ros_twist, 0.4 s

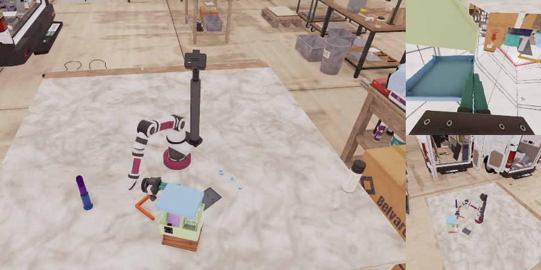R 342 283 255, -30 92 26, -95 -31 1, 1. Camera 1042 869 1292, -65 -43 -63, -57 82 3

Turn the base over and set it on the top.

twist: {linear: {x: -0.053, y: -0.012, z: -0.102}, angular: {x: 0.00, y: 0.27, z: 0.15}}
gripper: {position: 0.000}
